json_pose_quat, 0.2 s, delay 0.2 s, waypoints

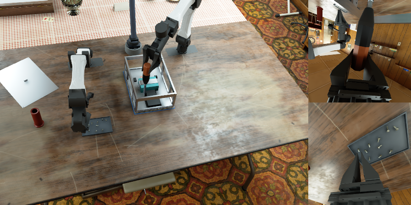R 492 -370 790, -4 1 -100, 38 93 0, 9. L 389 -42 979, 67 -66 -33, 70 71 0, 34. Camera 1401 -410 2071, -58 25 -78, 29 95 9
{"right": {"position": [0.492, -0.370, 0.790], "rotation": [0.021, -0.192, -0.981, -0.003], "gripper": 0.009}, "left": {"position": [0.389, -0.042, 0.979], "rotation": [0.534, 0.309, 0.756, -0.221], "gripper": 0.034}}

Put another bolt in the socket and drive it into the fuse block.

{"right": {"position": [0.492, -0.371, 0.788], "rotation": [0.020, -0.194, -0.981, -0.003]}, "left": {"position": [0.389, -0.043, 0.980], "rotation": [0.534, 0.309, 0.756, -0.220], "gripper": 0.024}}
